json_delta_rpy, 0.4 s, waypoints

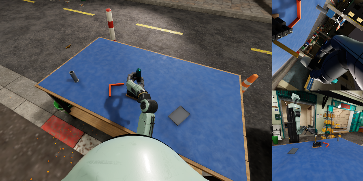R 643 -72 245, 92 -37 -15, 37 93 -8, 24, tips 19 32 149, 27 75 150, 5 75 150, -16 73 146. Base. Camera 105 -7 819, 61 -6 -79, -10 -100 0

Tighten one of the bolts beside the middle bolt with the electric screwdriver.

{"arm": {"position": {"x": 0.0, "y": 0.0, "z": -12.0}, "rotation": {"roll": 0.6, "pitch": -0.3, "yaw": 0.6}, "grip": 0.08, "thumb": {"thumb_x": 0.9, "thumb_y": 24.0, "thumb_z": -7.0}, "index": {"index_x": -0.3, "index_y": -15.9, "index_z": -5.8}, "middle": {"middle_x": -0.3, "middle_y": -4.0, "middle_z": -1.9}, "ring": {"ring_x": -0.1, "ring_y": -2.1, "ring_z": -1.1}}, "base": {"forward": 0.0, "left": 0.0, "turn_left": -0.1}}
